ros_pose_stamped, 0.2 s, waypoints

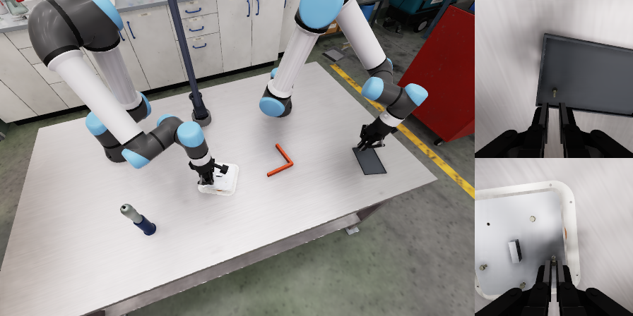R 406 -57 55, 6 7 -100, 82 -58 1, 5. L 471 642 48, -2 -26 -97, 100 -10 0, 12. Camera 871 -69 829, -56 16 -81, 33 94 -4
right_pose: {position: {x: 0.4060, y: -0.0567, z: 0.0554}, orientation: {x: -0.887, y: -0.460, z: -0.044, w: 0.017}}
right_gripper: {position: 0.0049}
left_pose: {position: {x: 0.4709, y: 0.6418, z: 0.0482}, orientation: {x: 0.734, y: 0.667, z: -0.097, w: 0.089}}
left_gripper: {position: 0.0120}

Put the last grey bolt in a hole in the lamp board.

right_pose: {position: {x: 0.4060, y: -0.0565, z: 0.0553}, orientation: {x: -0.887, y: -0.460, z: -0.045, w: 0.018}}
right_gripper: {position: 0.0001}
left_pose: {position: {x: 0.4708, y: 0.6418, z: 0.0432}, orientation: {x: 0.734, y: 0.667, z: -0.091, w: 0.087}}
